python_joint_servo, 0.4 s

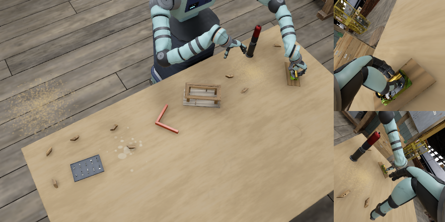R joints 67 41 -28 110 104 -96 20, 502 -45 243, 15 8 -99, 27 96 12, 81, tips 13 -10 103, 20 89 104, 5 90 105. L joints 80 41 -75 51 80 -91 118, 678 312 35, -8 -4 -100, -54 -84 7, 16, tips 14 -28 103, 20 -57 105, 5 -58 105. Torso joints 195. Base. Camera 1257 -914 1492, -44 27 -86, 52 85 0
right.servo_j([1.164, 0.709, -0.489, 1.919, 1.823, -1.682, 0.348])
right.gripper.move(0.081)
right.move_thumb(0.013, -0.010, 0.103)
right.move_index(0.020, 0.089, 0.104)
right.move_middle(0.005, 0.090, 0.105)
left.servo_j([1.394, 0.720, -1.302, 0.897, 1.390, -1.589, 2.058])
left.gripper.move(0.016)
left.move_thumb(0.014, -0.028, 0.103)
left.move_index(0.020, -0.057, 0.105)
left.move_middle(0.005, -0.058, 0.105)
torso.move(0.195)
base.move(0.000, 0.000, 0.000)

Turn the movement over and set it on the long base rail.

right.servo_j([1.162, 0.708, -0.489, 1.918, 1.821, -1.681, 0.346])
right.move_index(0.019, 0.089, 0.104)
left.servo_j([1.394, 0.719, -1.302, 0.895, 1.390, -1.588, 2.057])
left.gripper.move(0.056)
left.move_thumb(0.013, -0.006, 0.104)
left.move_index(0.020, -0.073, 0.105)
left.move_middle(0.005, -0.074, 0.105)
